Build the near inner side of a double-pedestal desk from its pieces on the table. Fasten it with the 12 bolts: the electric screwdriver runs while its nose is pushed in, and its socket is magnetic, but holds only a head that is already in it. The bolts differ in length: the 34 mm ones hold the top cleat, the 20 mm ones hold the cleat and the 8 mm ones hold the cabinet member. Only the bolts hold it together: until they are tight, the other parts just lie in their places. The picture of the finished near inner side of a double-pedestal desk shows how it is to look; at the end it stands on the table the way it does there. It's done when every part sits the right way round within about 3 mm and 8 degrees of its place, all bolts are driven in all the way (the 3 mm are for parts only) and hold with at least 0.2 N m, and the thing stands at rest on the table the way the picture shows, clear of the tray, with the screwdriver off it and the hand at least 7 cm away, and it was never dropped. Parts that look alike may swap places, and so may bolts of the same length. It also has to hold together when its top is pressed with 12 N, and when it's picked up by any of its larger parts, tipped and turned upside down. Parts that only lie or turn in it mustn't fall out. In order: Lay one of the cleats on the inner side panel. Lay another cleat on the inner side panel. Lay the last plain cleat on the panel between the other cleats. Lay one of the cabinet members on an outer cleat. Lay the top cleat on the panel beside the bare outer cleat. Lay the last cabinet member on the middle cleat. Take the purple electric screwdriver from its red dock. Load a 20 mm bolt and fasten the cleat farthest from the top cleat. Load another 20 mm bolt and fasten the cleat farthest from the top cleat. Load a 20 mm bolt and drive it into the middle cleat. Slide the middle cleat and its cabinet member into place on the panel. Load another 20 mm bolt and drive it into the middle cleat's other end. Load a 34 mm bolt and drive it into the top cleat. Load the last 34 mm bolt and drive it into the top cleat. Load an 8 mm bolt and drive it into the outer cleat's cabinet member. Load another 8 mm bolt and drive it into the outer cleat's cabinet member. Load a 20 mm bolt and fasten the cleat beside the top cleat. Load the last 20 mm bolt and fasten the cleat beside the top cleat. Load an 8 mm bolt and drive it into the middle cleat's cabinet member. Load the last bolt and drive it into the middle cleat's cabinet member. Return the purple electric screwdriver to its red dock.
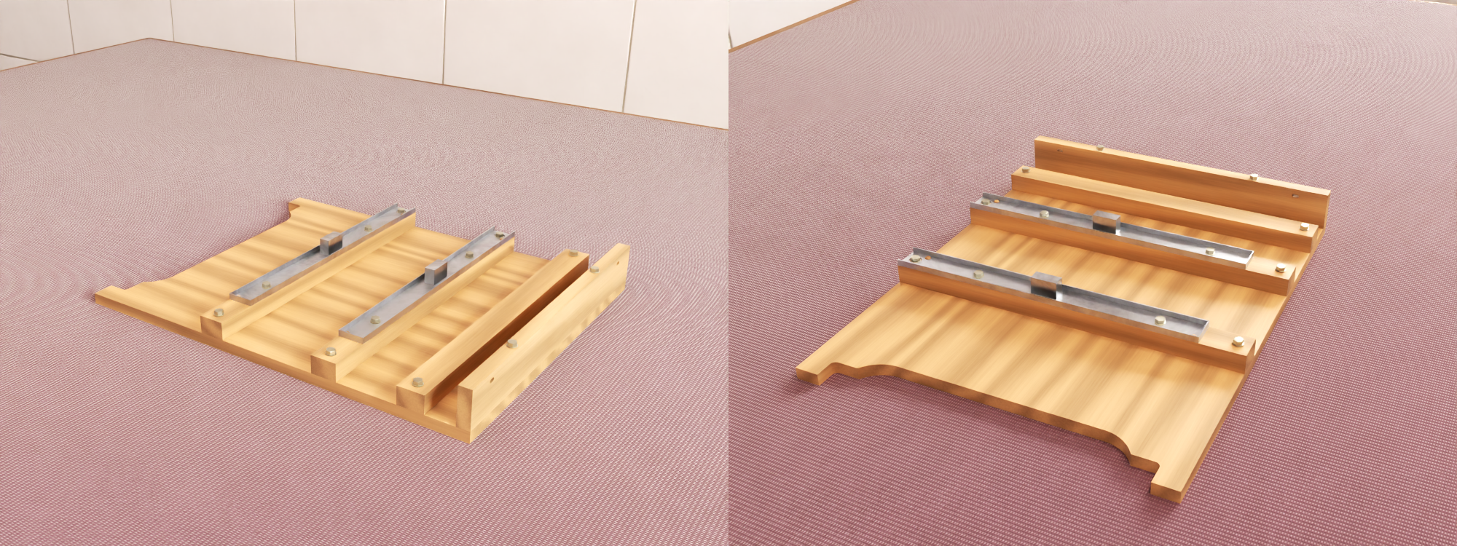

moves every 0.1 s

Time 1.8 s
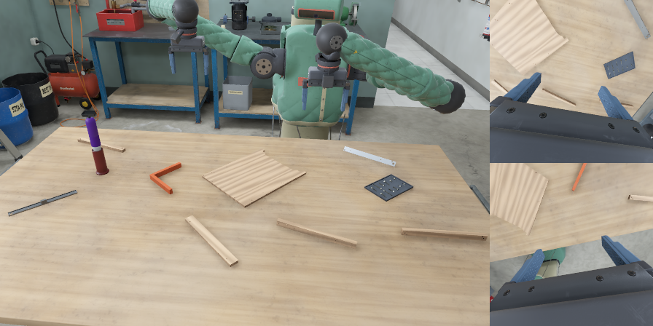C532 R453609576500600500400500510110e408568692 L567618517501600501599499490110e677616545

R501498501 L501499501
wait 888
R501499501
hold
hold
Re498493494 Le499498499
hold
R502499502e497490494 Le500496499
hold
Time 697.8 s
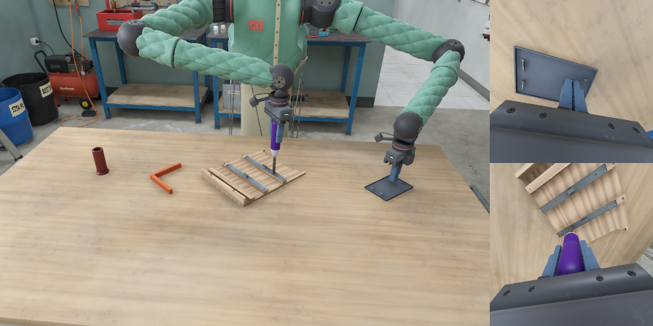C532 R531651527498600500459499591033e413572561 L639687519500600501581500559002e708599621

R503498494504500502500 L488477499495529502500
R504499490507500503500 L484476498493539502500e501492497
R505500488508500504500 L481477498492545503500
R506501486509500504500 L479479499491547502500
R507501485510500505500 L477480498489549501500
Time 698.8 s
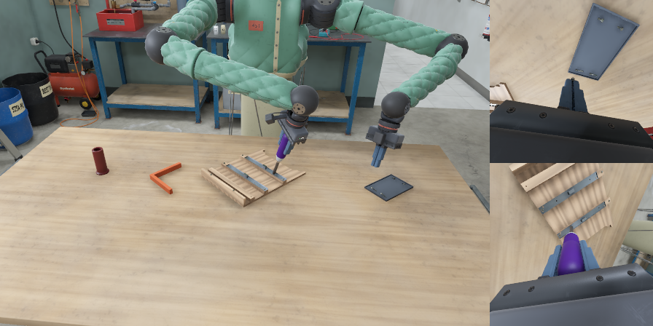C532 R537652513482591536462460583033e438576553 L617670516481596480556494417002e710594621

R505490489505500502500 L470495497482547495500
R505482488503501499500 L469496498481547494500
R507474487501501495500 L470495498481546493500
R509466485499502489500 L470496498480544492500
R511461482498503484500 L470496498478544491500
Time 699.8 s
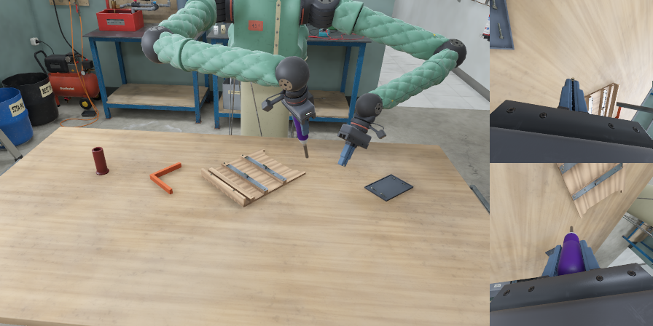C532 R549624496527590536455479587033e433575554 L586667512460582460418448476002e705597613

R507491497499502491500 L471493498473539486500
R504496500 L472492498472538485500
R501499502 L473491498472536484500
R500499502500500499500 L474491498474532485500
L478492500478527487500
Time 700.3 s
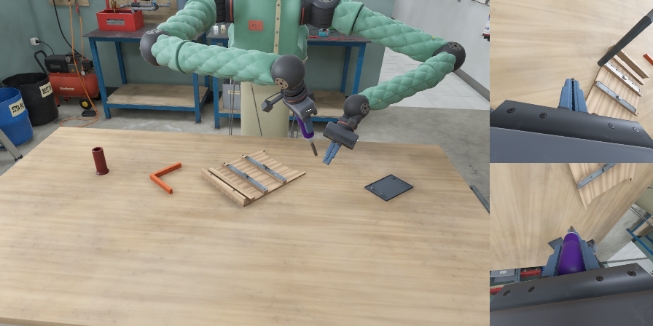C532 R551623495534588534455483588033e432577554 L573664511452573452416476549002e701599607

L485493500484519491500
L490495501489513493500
L494497501494507497500
L497498501498502499500
hold
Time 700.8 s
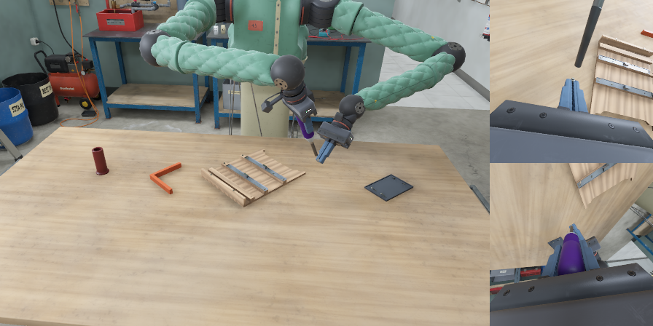C532 R551623495534587534455483588033e432578554 L567662510448569450430499572002e700598605

hold
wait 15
R500498502
R501500503
R502504504
R503507505
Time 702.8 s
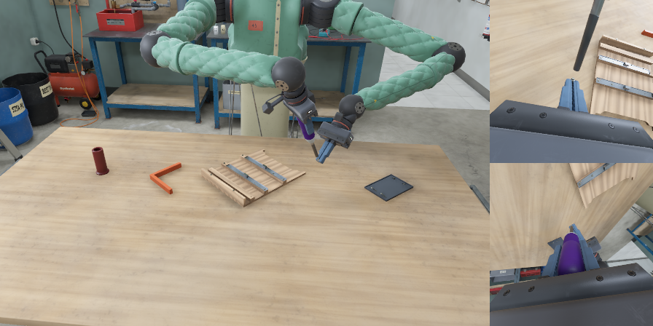C532 R552625496534587534455483588033e432578554 L567662510448569450430499572002e700598605

R503507505
R502506504
R501504503 L499497502
R501503503
R501502503
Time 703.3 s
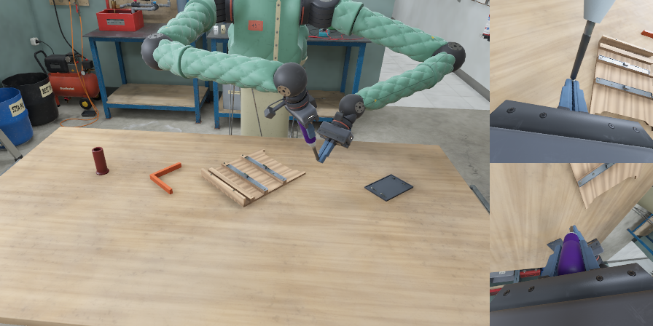C532 R553628497534587534455483588033e432581555 L567662510448569450430499572002e700598605

R501503504
R502503504
R502504504
hold
hold
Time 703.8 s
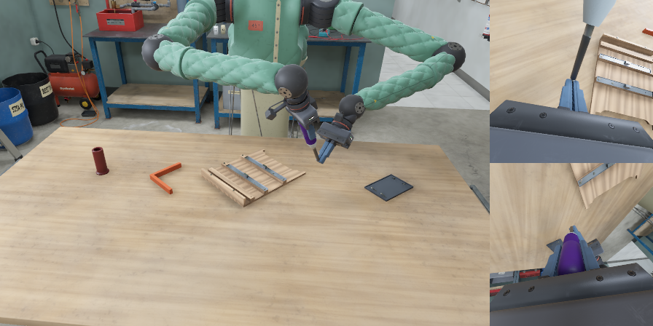C532 R554630497534587535455483588033e433581555 L568663510448570450430499572001e700598605

hold
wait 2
R499498502
R499497501
R498496501
hold
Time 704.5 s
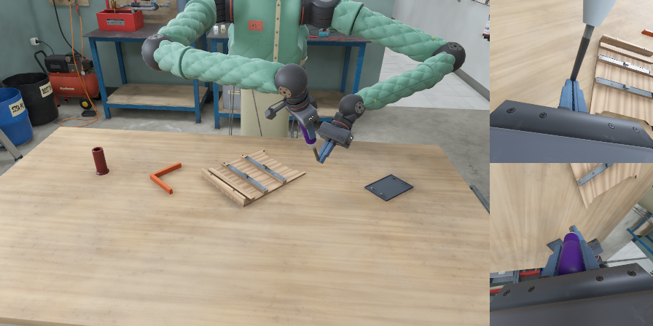C532 R554629497535587535455483588033e433581555 L567662510448569450430499572001e700598605

hold
R499498501
hold
hold
hold
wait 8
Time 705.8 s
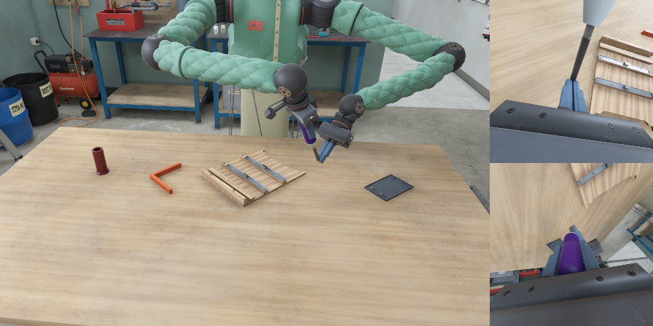C532 R554629497535587535455483588033e433581555 L567662510448569450430499572001e700598605

hold
hold
hold
hold
hold
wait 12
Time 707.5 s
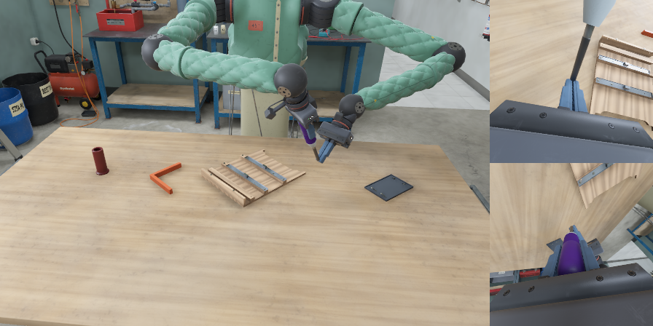C532 R554629497535587535455483588033e433581555 L567662510448569450430499572001e700598605

hold
hold
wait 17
L499499501500500500514
L499499501500500500513
hold
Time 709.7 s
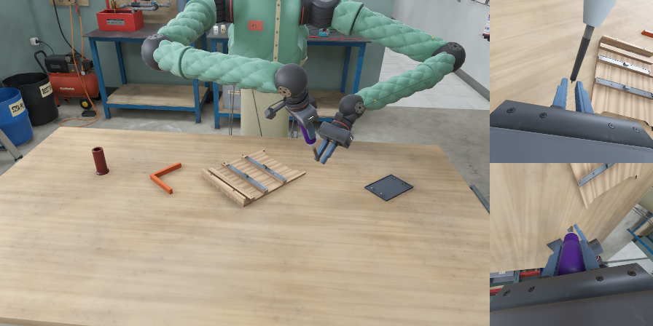C532 R554629497534587534455483588033e433581555 L567662510448569450430499572015e700598605

hold
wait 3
L501496503
L503493505
R497496503 L506490508501499500500
R493496506499500501500 L508488510502497501500
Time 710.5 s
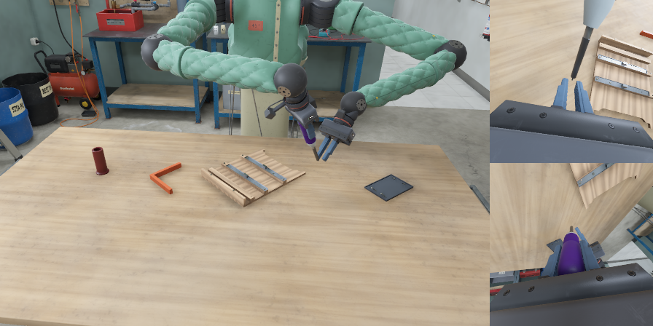C532 R553629498534588534455483588033e432581555 L569660512448569450429498571014e701597606

R487496512498500502500 L512489509507492504500
R482498520496500504500 L514492508512486508500
R475501529495500506500 L516497505517479511500
R468504537493500507500e468490510 L517502502522473514500
R464506542492500508500 L517505499526468515500
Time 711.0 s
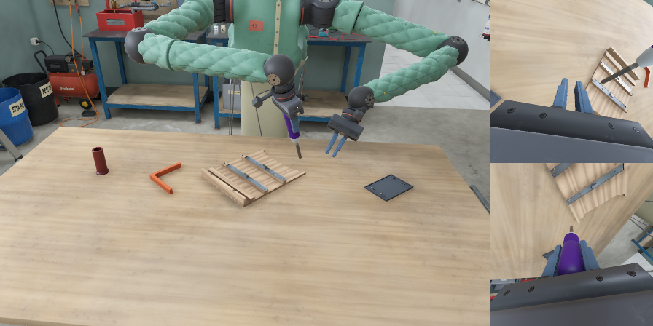C532 R543630509527593526457487589033e418577559 L577658514451573453415471543014e705595612

R463506544492500509500 L518507498527465516500
R463506546492500509500 L519507497527462516500e498503498
R464506546492500509500 L519508498527461515500
R464507546493500509500 L518505498525461514500
R464506546493500509500 L518506499525460514500
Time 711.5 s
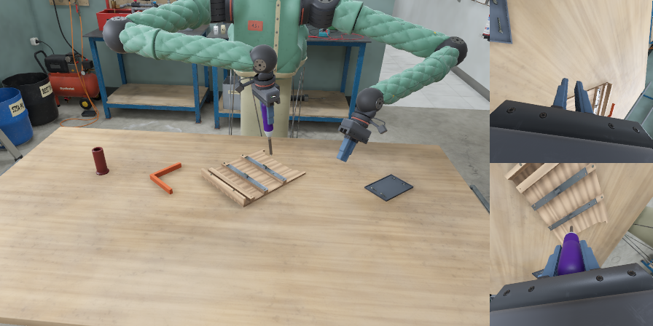C532 R522636534510599510459495591033e399570568 L588663513460583461429445456014e706596614

R466506542493500508500 L519505498524460513500
R470508538493500508500 L519506498523459512500
R476509529495500506500e487496508 L518505498522458511500
R483509521497500504500 L518505498522457510500e496504494
R490509512498500502500 L518505498521458509500
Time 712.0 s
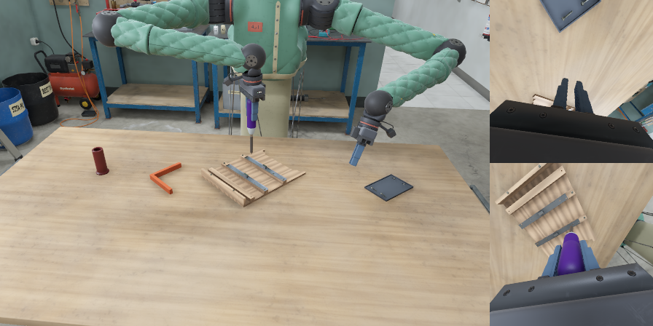C532 R511641549500600501459499591033e388567574 L597666512468589469487463408014e706598614

R495507506499500501500 L519504497520456509500
R497508503 L519507499520455508500
R499503501 L519505498519455507500
L518504498517455506500
L517506499516455505500e494506492
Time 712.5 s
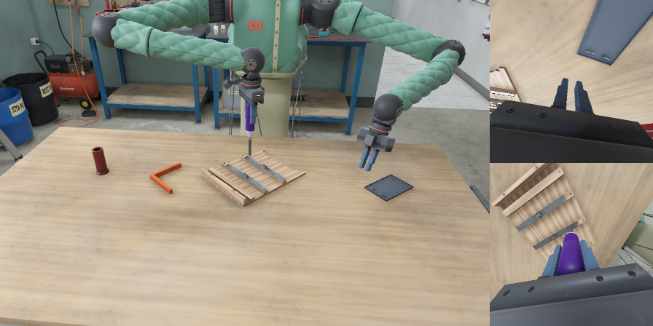C532 R509644550499600500459499591033e388568575 L608670510477595480570501428014e705599614

R499498501 L516508499516453504500
R499498501 L515509498515454503500
L515511498514453502500
L515512499513453501500
L513514500512455501500e492510490
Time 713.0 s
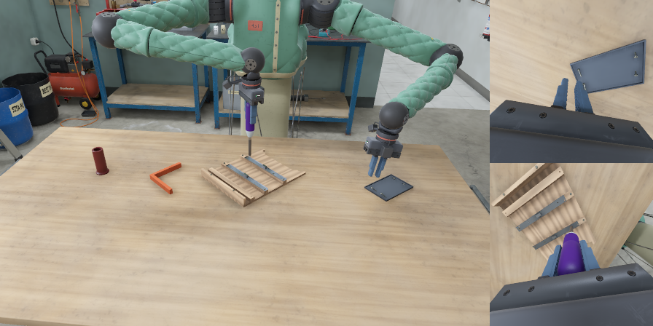C532 R509644550499600500459499591033e388568575 L616676509486599490599514506014e703602612

L511513500510459500500
L509513500507466499500
L506514500505475499500
L503513501503485499500
L500511501502493500500
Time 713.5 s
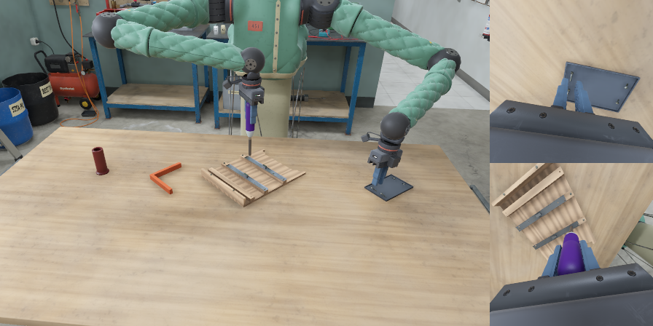C532 R509644550499600500459499591033e388568575 L620684508491599495585510552014e701606610

L498508501501497500500
L498505501
L499501501
hold
hold
hold
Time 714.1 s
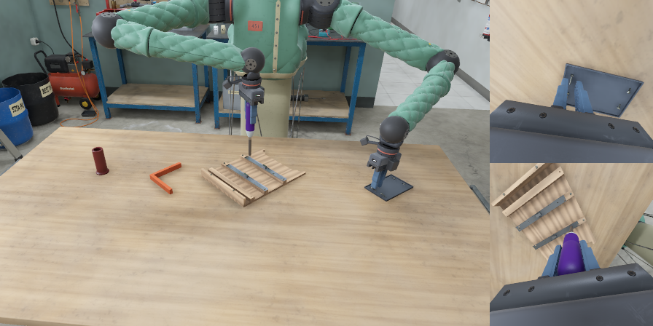C532 R509644550499600500459499591033e388568575 L619686508491600496584510554014e700607610

hold
hold
hold
hold
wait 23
R500499501
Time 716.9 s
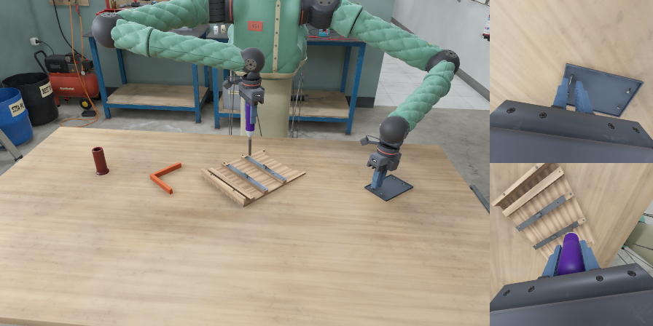C532 R509644550499600500459499591033e388568575 L620686508491600496584510553014e700607610

R500501502
R501503502
R501504502
R501503502
R500501502
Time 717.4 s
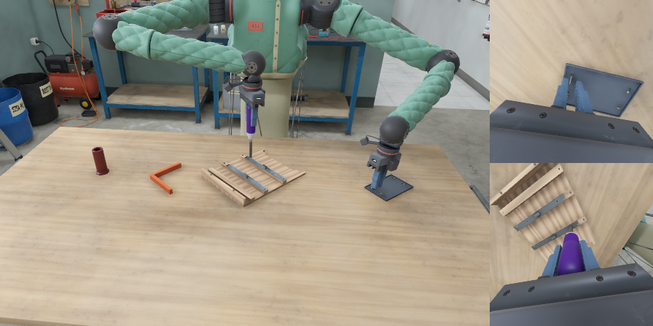C532 R510647551499600500459499591033e389570574 L620686508491600496584510553014e700607610

R499499501
hold
R499498501
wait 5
R499500502
R500502502
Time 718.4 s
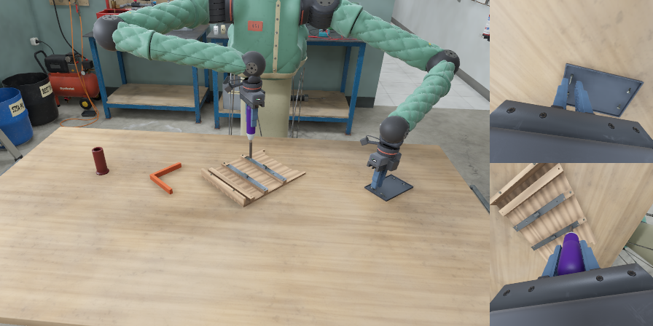C532 R510648551499600500459499591033e389570574 L620686508491600496584510553014e700607610

R500502502
hold
hold
hold
hold
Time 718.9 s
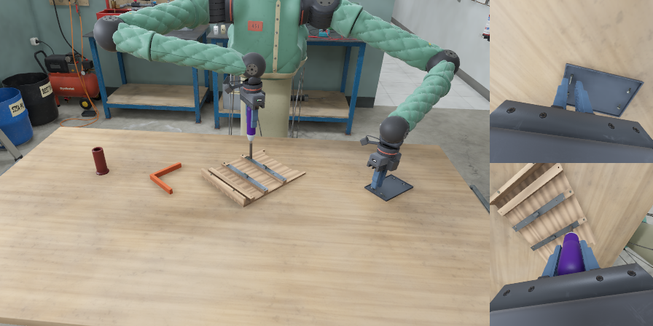C532 R510648551499600500459500591033e389571574 L619686508491600496584510553014e700607610

hold
hold
hold
R499499501
R499501501
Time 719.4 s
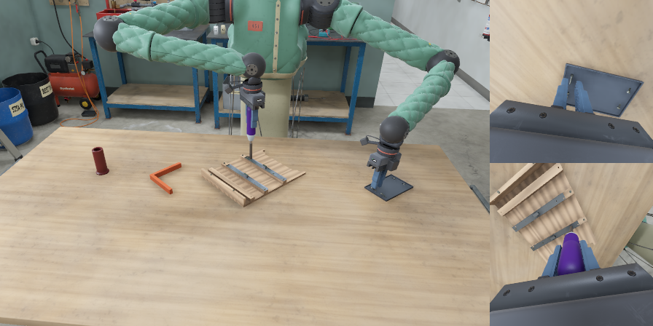C532 R510649551499600500459500591033e389571574 L620686508491600496584510553014e700607610

R499503501
R499503501
R499504502
hold
L499499500
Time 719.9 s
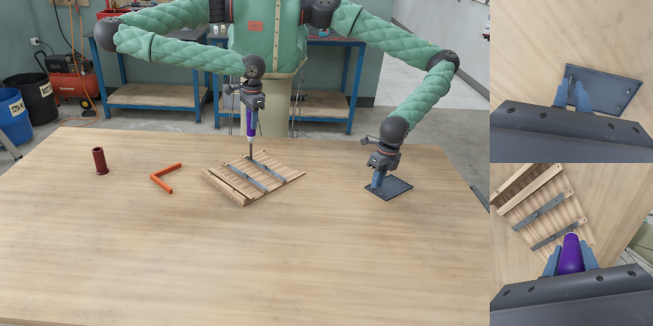C532 R510650551499600500459500591033e389572574 L620686508491600496584510553014e700607610

R499502501
hold
hold
hold
Re501523501
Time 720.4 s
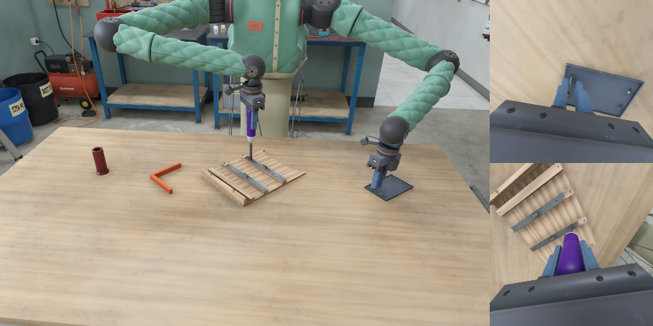C532 R510650551499600500459500591033e389572574 L619687508491600496584510553014e700607609

R499502502
R499504501500500500500
R499501501
hold
R499502502
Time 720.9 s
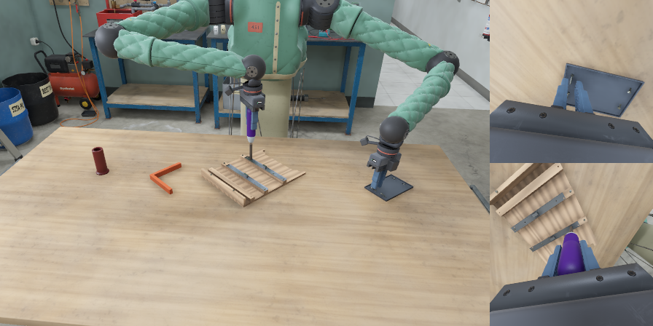C532 R510650551499600500459500591033e388577575 L619687508491600496584510553014e700608610

R499503502
hold
hold
R499503501
hold
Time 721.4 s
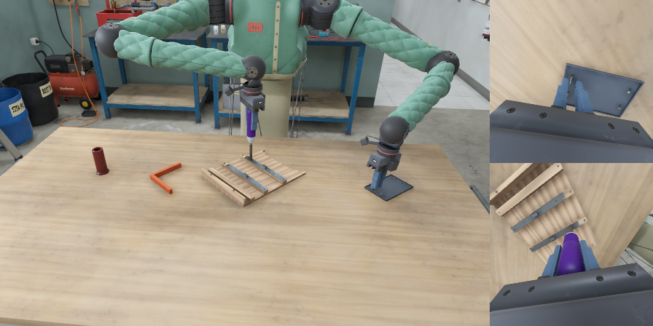C532 R510651551499600500459499591033e388577575 L619687508491600496584510553014e700608610

hold
hold
hold
hold
R499503502
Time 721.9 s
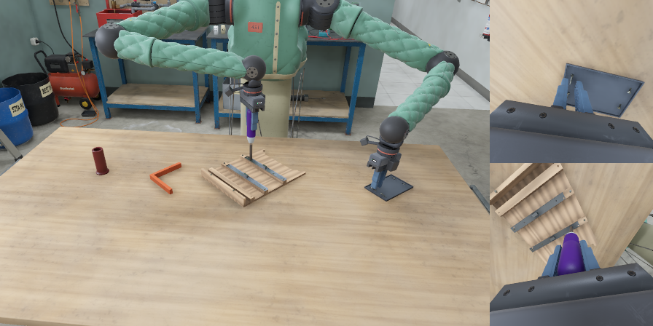C532 R511651551499600500459499591033e389577575 L619687508491600496584510553014e700608610

hold
hold
hold
hold
R499503501
